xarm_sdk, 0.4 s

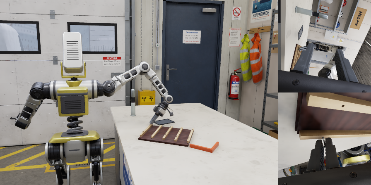R 44 -523 808, -8 62 -78, -99 1 11, 6. L 399 73 971, 0 -100 0, 0 0 100, 40. Base. Camera -1454 -124 1301, 96 -20 -17, -20 -98 0
right.set_servo_cartesian([43.7, -523.1, 807.9, 172.0, 38.2, -95.3])
right.set_gripper_position(45)
left.set_servo_cartesian([399.5, 72.8, 971.3, 90.0, 0.1, -0.2])
left.set_gripper_position(309)
base.move(0.0, 0.0, 0.0)

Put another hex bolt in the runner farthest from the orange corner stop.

right.set_servo_cartesian([43.6, -523.4, 805.2, 172.0, 38.2, -95.3])
right.set_gripper_position(0)
left.set_servo_cartesian([399.5, 72.7, 971.3, 90.0, 0.1, -0.2])
